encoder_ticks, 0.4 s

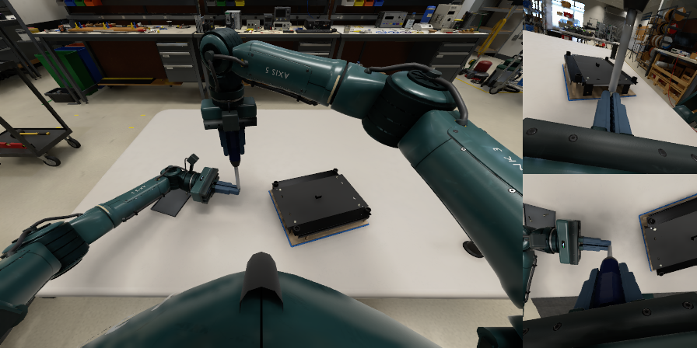R joints 96 -2 -83 66 -86 98 59, 483 69 1004, -2 1 -100, 17 -99 -1, 29. L joints 46 33 -61 62 -33 75 -105, 482 79 847, -17 -98 -7, -98 17 0, 3. Torso joints 359. Base. Head 0 45. Camera 111 0 1289, 71 0 -71, 0 -100 0
3139,2028,1099,2795,1066,3165,2714,29,2567,2426,1353,2753,1670,2907,857,3,359,0,0,2048,2048,2560

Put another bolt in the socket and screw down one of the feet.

3132,2033,1092,2813,1058,3154,2725,0,2566,2425,1354,2753,1673,2910,855,5,359,0,0,2048,2049,2560
